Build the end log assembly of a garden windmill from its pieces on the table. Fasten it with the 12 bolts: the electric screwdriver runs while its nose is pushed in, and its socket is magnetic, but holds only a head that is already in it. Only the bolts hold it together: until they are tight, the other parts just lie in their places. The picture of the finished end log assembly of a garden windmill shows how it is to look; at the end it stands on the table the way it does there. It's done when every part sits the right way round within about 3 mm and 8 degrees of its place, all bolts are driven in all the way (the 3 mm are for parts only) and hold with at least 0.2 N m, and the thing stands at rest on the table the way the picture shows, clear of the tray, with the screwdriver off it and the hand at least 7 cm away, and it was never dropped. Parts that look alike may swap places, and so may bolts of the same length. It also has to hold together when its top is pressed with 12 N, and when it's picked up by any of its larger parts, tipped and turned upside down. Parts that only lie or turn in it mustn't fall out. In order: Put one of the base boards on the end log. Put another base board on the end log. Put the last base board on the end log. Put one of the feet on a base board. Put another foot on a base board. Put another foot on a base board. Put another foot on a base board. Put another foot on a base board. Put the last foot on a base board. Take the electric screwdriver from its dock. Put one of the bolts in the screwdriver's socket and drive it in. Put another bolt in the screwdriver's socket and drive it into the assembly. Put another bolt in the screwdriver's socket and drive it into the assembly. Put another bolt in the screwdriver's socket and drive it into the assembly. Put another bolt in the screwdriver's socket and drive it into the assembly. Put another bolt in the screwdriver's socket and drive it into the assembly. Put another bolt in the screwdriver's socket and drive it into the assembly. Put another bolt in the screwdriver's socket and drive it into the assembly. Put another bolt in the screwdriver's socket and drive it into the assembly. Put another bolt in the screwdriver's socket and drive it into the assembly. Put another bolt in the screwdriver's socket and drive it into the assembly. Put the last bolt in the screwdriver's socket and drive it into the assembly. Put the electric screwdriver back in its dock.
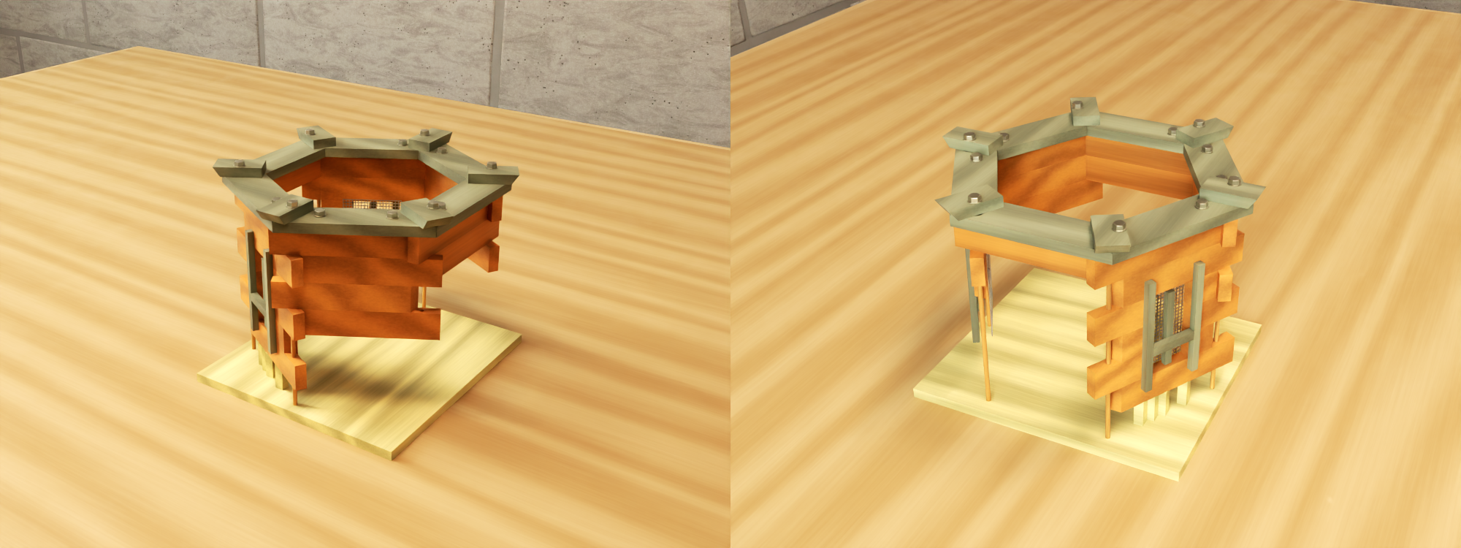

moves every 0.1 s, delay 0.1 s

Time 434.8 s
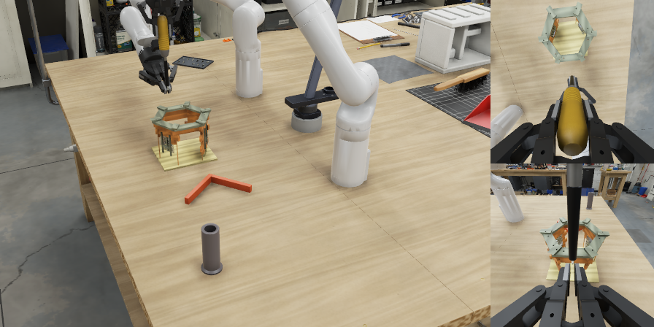C530 R439666643540541418410499456008e420580765 L440620639500600500404500471030e512552610

L512499491500519500500
L518498484500522500500
R501500498 L524497477500522500500
R503500494 L530497473500522500500
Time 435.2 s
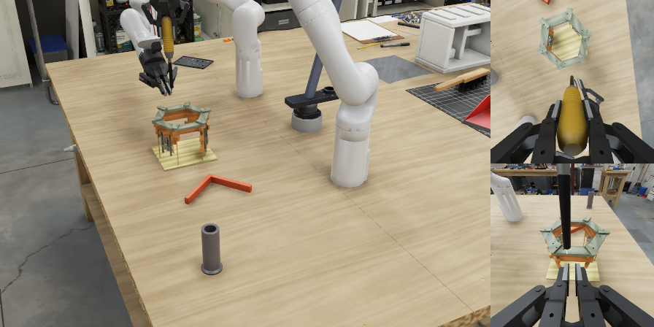C530 R439667643540541418410499456008e420581766 L444620637500600500400500490030e517548606

R506500489 L533497471500522501500
R509500483 L534499473500522500500
R512499478 L532502474500521500500
R513499476 L527505477500522500500
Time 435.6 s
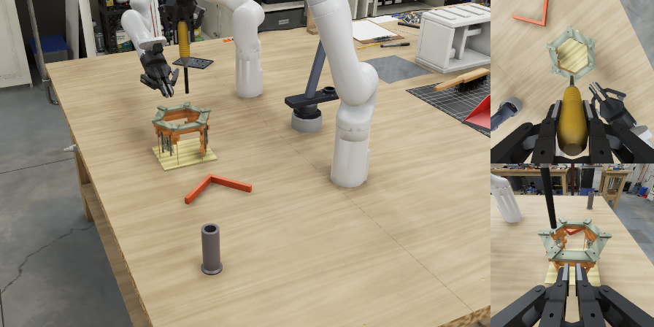C530 R441667638540541418410499456008e418582763 L458620624499600500404499527030e532537595

R511500479 L521507482500522500500
R508503485 L515508488499522500500
R504503491e495504492 L511508492499522500500
R502503496 L507505496500522500500
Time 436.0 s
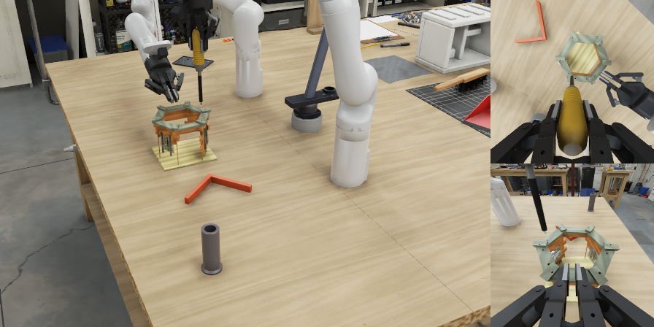C530 R445667629540541418410499456008e414585757 L468623616499600500418499557030e541533588

R500502499 L504503498500517500500
L502501500500509500500
hold
hold
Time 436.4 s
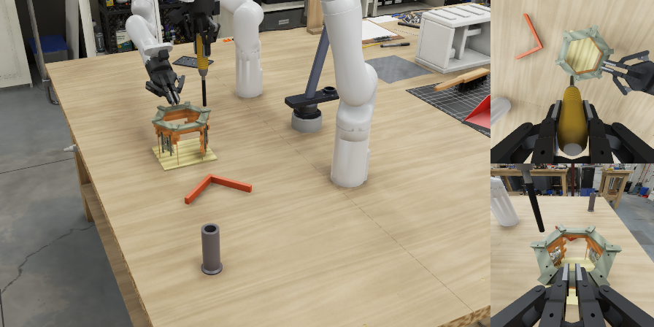C530 R446668628540541418410499456008e413586755 L470625615499600500434499575030e543533587

hold
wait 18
L500500501499500501500
L500501501
L501503501
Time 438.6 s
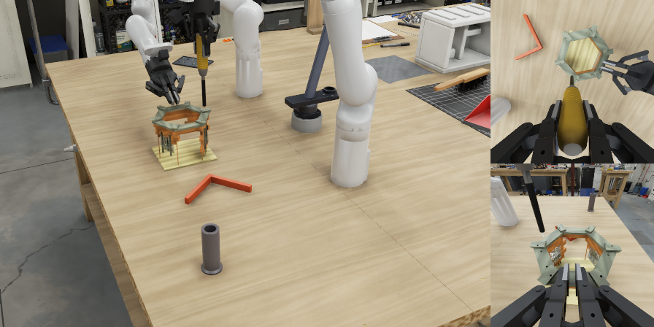C530 R446668628540541418410499456008e413586756 L470625615499600500434499575030e543533587

L500504499
L500505499
L500503500
L500501500
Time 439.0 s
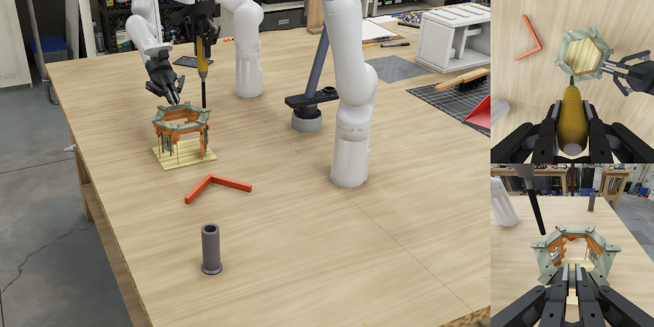C530 R446668628540541418410499456008e413586756 L470627615498600499434499575030e543533587

hold
hold
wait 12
L499500501499500500500
L498501502499500499500
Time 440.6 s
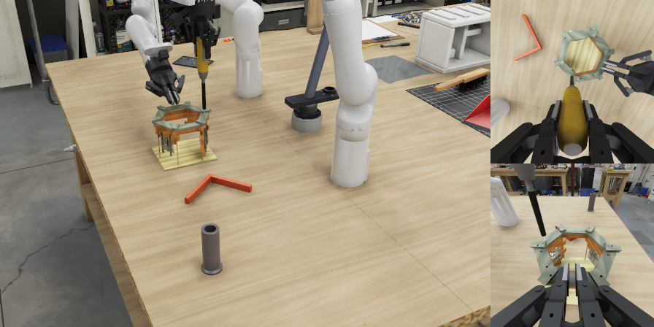C530 R446668628540541418410499456008e413586756 L470627615499600499434500575030e543533587

L499501502499500499500
hold
hold
hold
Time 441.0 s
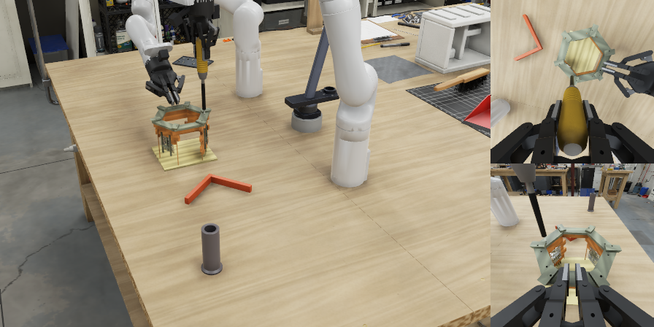C530 R446668628540541418410499456008e413586756 L470628616499600498434501575030e541533588

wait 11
L500501500
L501503500
L501503499
hold
L499502499
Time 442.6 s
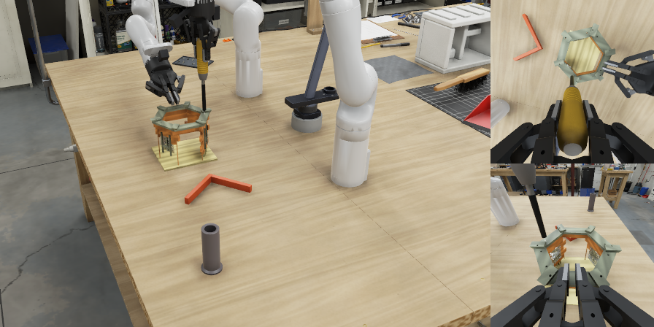C530 R446668628540541418410499456008e413586756 L470628616499600498434501575030e542533588

L498503500500500499500
L500499500500500500500
L500496500500500500500
hold
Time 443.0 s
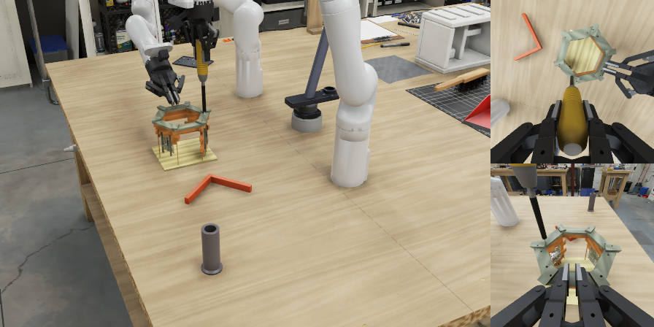C530 R446668628540541418410499456008e413586756 L470629616499600499434501575030e541533588

hold
hold
hold
hold
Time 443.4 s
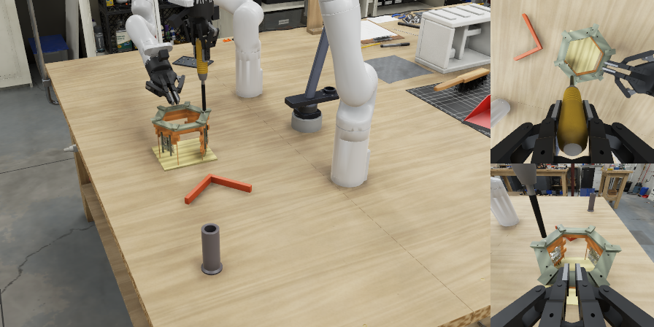C530 R446668628540541418410499456008e413586756 L470628616500600498434501575030e541533588

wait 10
L499499500
L500497500
L500495500
L499494500
L499494500
L499495500
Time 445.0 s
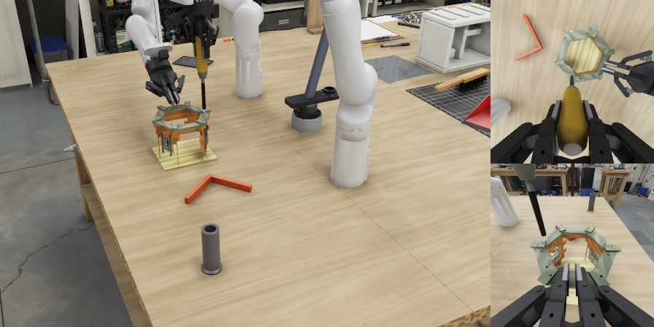C530 R446668628540541418410499456008e413586756 L469627616500600498434501575030e541533588

hold
L500498500
hold
hold
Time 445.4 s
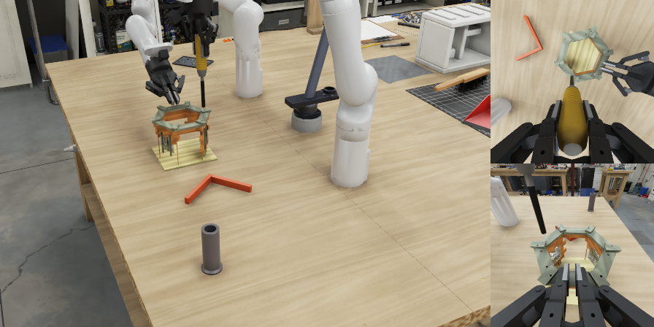C530 R446668628540541418410499456008e413586756 L469626616500600499434501575030e541533588

hold
hold
hold
hold
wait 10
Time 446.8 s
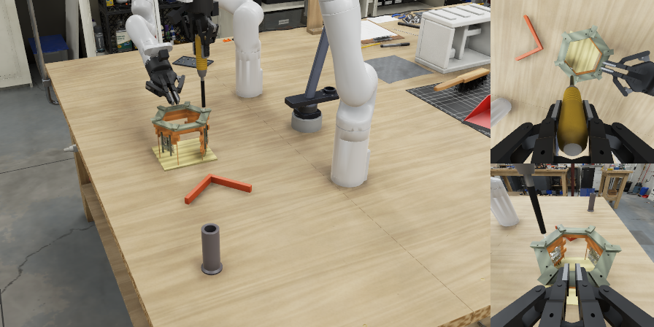C530 R446668628540541418410499456008e413586756 L469626616500600498434501575030e541533588

hold
hold
hold
hold
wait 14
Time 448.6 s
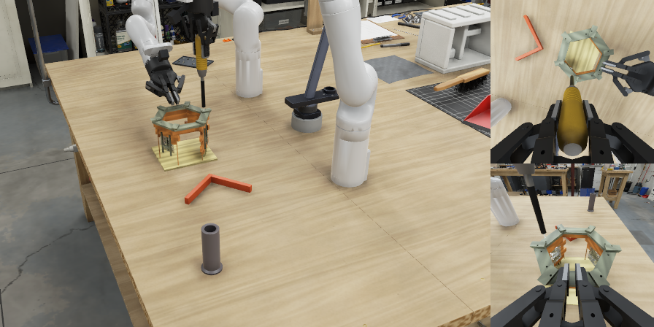C530 R446668628540541418410499456008e413586756 L469626616500600498434501575030e541533588

hold
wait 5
L501499501
L501500502499500500500
L501502502
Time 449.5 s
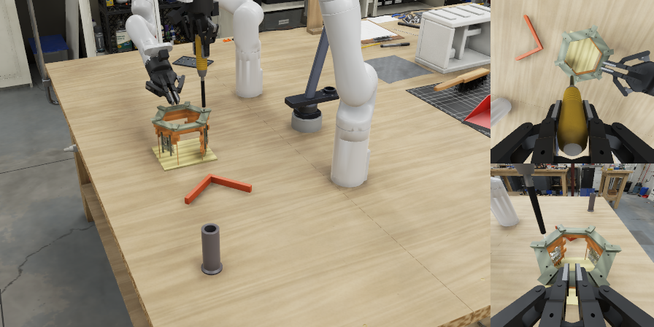C530 R446668628540541418410499456008e413586756 L469626616500600498434501575030e541533588

L500503501
L500504500
L500503500
hold
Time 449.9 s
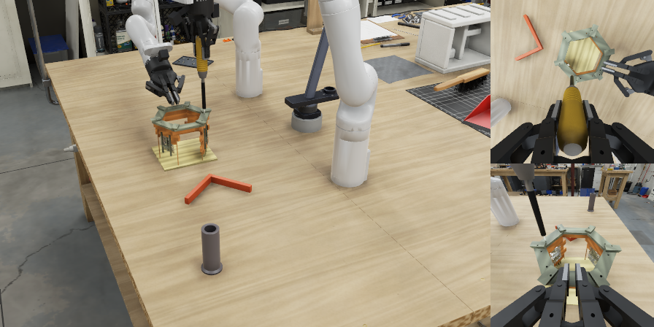C530 R446668628540541418410499456008e413586756 L470627616500600498434502575030e541533588

hold
hold
hold
hold
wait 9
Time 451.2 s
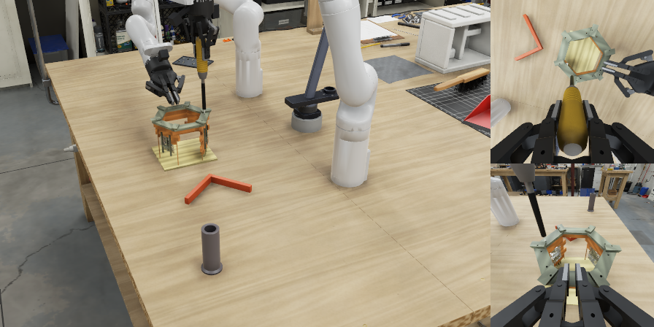C530 R446668628540541418410499456008e413586756 L470628616500600498434502575030e541533588

L500500500
L501502500
L501503500
L501502500
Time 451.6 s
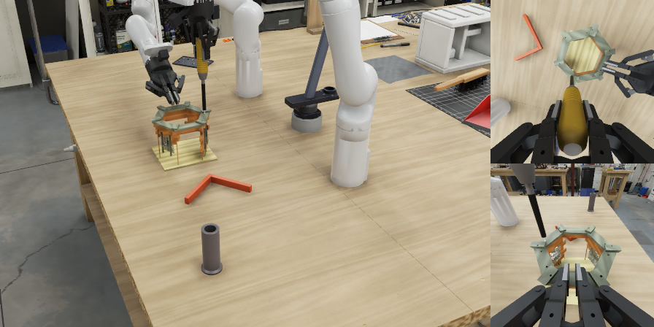C530 R446668628540541418410499456008e413586756 L470628616500600498434502575030e541533588

hold
L501500500
L501499500500500501500
hold
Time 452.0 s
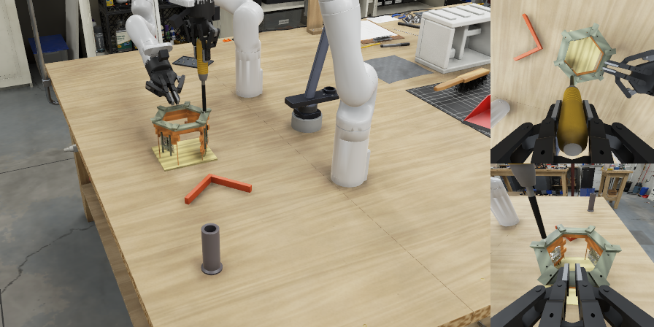C530 R446668628540541418410499456008e413586756 L470629616499600498434501575030e541533588

L500500501500500500500
L500501501
L500502500
L500502500
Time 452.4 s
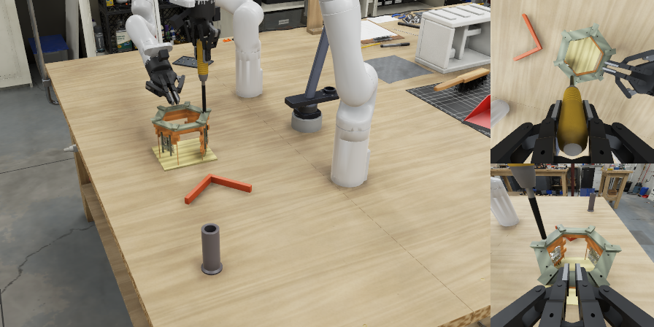C530 R446668628540541418410499456008e413586756 L470629616499600497434501575030e542533588

L500502500
hold
hold
L500500501
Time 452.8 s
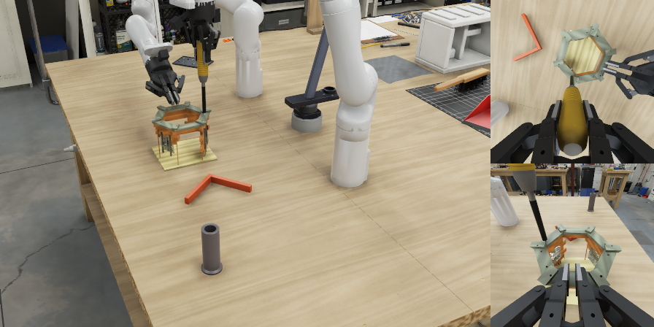C530 R446668628540541418410499456008e413586756 L470630616499600498434501575030e541533588

hold
hold
hold
hold
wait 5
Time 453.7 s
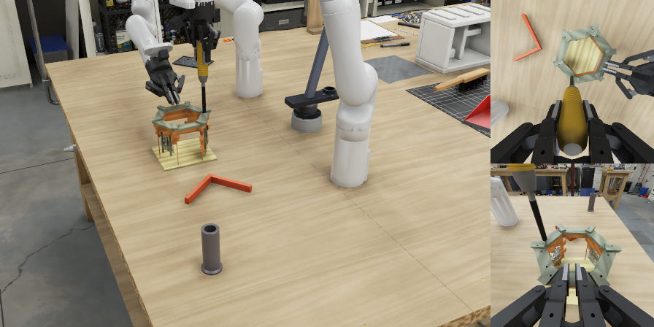C530 R446668628540541418410499456008e413586756 L470630616499600497434501575030e541533588

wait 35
R500501500
R500502499 L500502500
R501503499 L500503500
R501504500 L500505500
R501504501 L500506500
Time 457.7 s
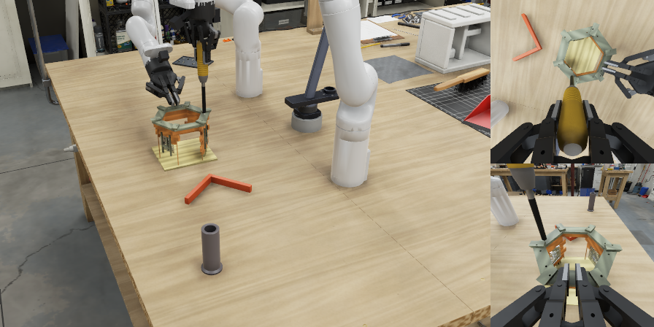C530 R446669628540541418410499456008e412587755 L470630616499600497434501575030e541533588

R500503501
R500503501 L500505499
hold
hold
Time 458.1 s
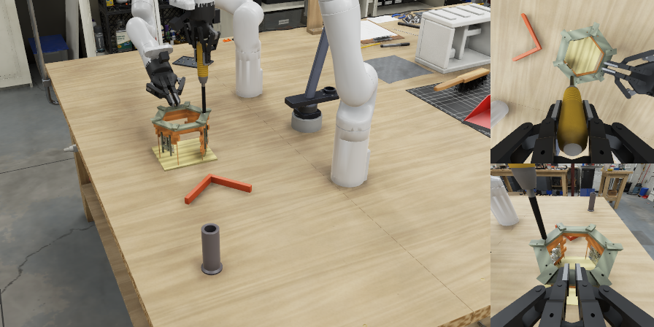C530 R446669628540541418410499456008e412588756 L470631616499600497434501575030e541533588

hold
L501505499
hold
hold
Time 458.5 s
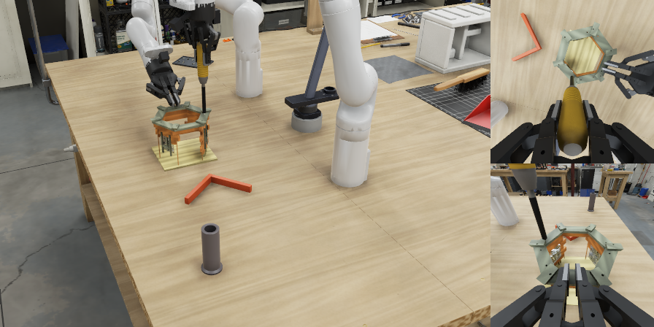C530 R446669628540541418410499456008e412588756 L470631616499600498434501575030e541533588

L500505500
hold
hold
L500505499
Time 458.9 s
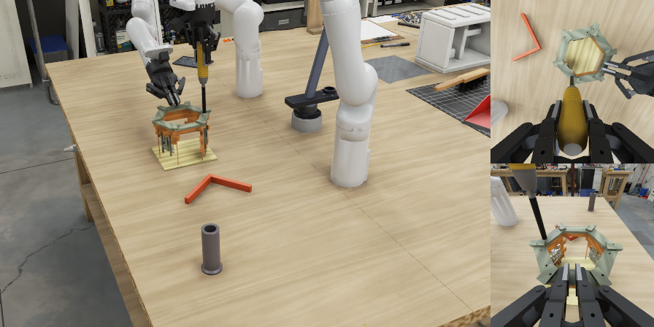C530 R446669628540541418410499456008e412588756 L470631616499600498434501575030e541533588

hold
L500505500
hold
L500506500
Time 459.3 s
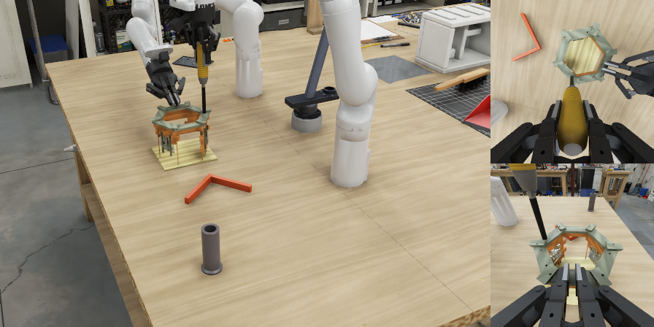C530 R446669628540541418410499456008e412588756 L470631616499600498434501575030e541533588

hold
hold
L500506500
hold
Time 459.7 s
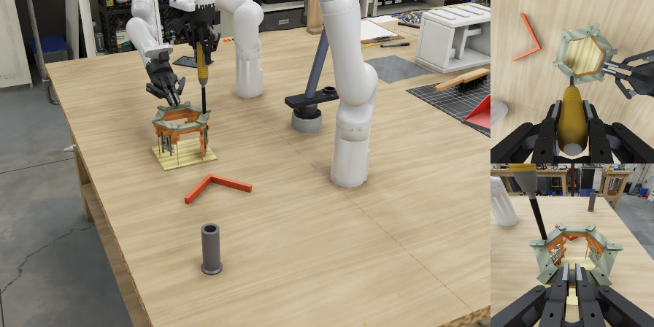C530 R446669628540541418410499456008e412588756 L470632616499600498434501575030e541533588

hold
L500506500
hold
hold
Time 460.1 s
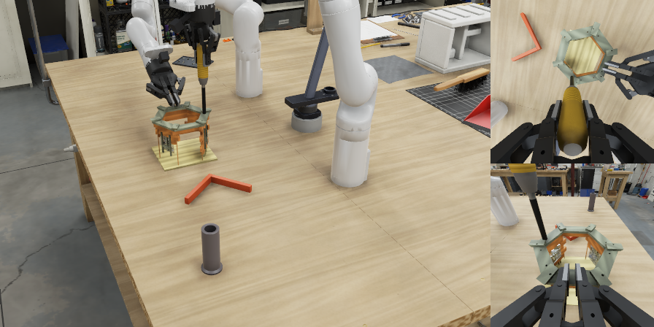C530 R446669628540541418410499456008e412588756 L470632616499600497434501575030e541533588

hold
hold
hold
hold
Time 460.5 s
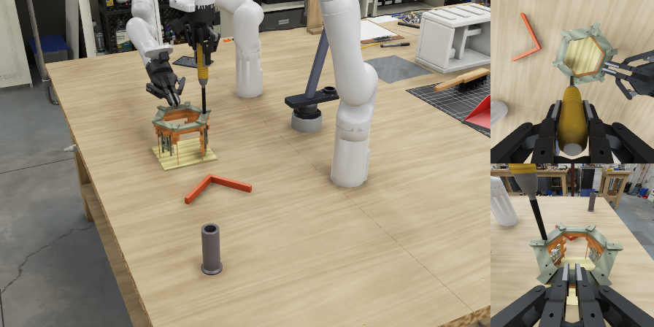C530 R446669628540541418410499456008e412588756 L470632616499600497434501575030e541533588

hold
hold
hold
hold
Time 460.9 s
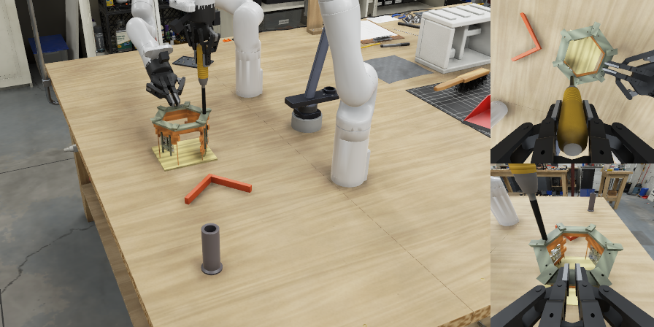C530 R446669628540541418410499456008e412588756 L470632616499600497434501575030e541533588

hold
hold
hold
hold
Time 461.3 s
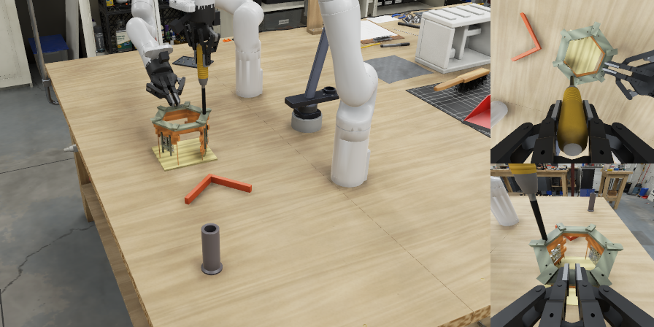C530 R446669628540541418410499456008e412588756 L470632616499600497434501575030e541533588

hold
hold
hold
hold
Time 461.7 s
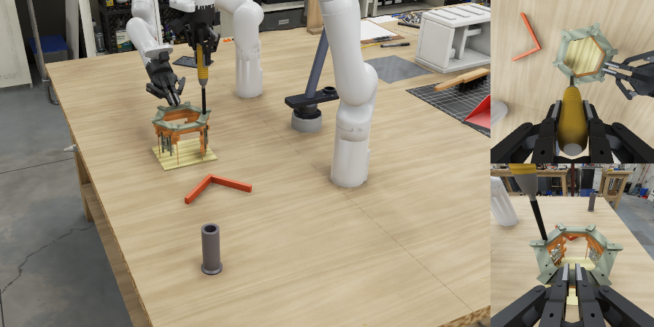C530 R446669628540541418410499456008e412588756 L470632616499600497434501575030e541533588

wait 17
R500504500 L500503500
R499505500 L500499500
R499506500 L500495500
L500493500
L500490500
